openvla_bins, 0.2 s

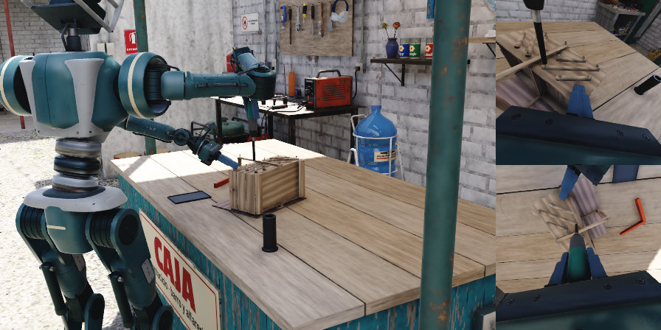R 18 -176 1823, 18 93 31, -57 -16 81, 32. L -46 0 1799, 88 47 -8, -22 25 -94, 0. Base. Camera 599, -3 -97 -24

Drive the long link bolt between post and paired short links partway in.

128 128 127 130 128 129 0 128 128 128 128 128 128 0 128 128 128
